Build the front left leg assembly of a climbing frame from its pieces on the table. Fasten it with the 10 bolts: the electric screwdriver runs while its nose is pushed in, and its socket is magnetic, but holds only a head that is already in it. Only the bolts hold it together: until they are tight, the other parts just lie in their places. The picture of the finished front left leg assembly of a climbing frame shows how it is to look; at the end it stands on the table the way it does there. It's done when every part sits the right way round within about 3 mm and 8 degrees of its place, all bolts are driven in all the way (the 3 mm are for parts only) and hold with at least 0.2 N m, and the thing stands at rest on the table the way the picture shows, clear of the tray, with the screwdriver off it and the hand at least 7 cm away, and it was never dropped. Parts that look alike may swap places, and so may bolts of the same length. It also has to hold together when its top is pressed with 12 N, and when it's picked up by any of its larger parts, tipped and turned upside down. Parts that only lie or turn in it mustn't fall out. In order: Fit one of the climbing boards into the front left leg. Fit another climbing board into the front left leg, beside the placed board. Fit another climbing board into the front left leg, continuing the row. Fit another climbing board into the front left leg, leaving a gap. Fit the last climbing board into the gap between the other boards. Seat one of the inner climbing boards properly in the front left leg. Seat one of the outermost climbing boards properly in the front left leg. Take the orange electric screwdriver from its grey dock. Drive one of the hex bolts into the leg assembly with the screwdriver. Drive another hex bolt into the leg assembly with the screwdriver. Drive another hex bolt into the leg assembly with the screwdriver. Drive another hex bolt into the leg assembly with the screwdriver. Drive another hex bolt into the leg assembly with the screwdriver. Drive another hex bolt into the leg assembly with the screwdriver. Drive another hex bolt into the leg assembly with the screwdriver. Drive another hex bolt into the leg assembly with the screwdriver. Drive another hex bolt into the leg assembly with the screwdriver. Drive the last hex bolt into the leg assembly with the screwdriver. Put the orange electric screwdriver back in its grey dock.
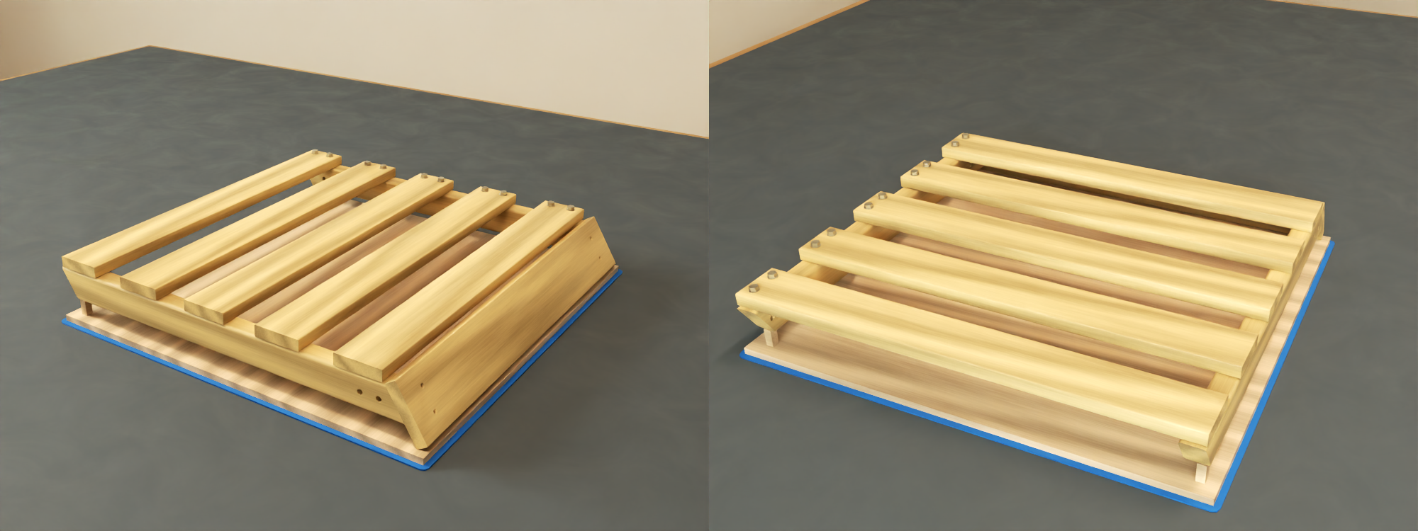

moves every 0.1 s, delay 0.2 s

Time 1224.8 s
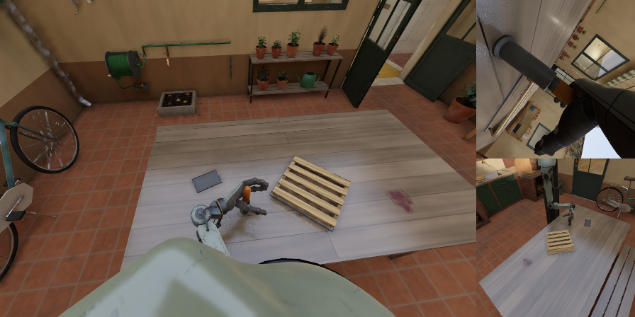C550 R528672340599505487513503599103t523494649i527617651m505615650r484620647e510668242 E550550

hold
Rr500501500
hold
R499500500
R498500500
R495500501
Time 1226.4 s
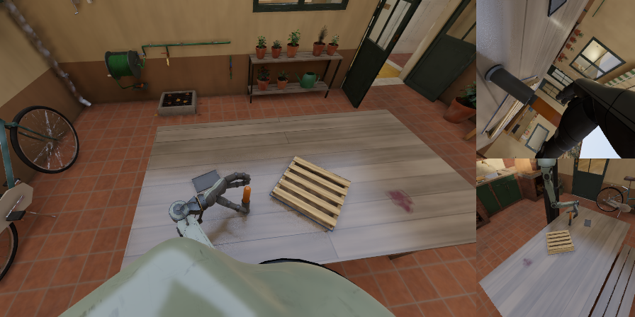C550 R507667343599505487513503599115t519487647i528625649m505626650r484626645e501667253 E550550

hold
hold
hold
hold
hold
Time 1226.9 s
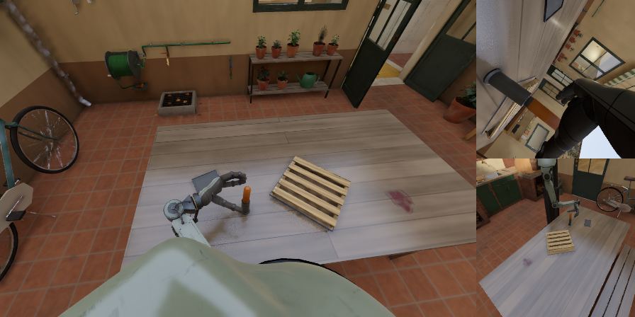C550 R505667343599505487513503599115t519487647i528625649m505626650r484626645e499666254 E550550

hold
hold
hold
hold
hold
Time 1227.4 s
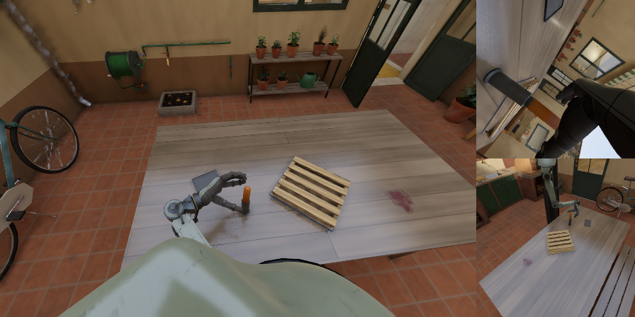C550 R505667343599505487513503599115t519487647i528625649m505626650r484626645e499666254 E550550

done
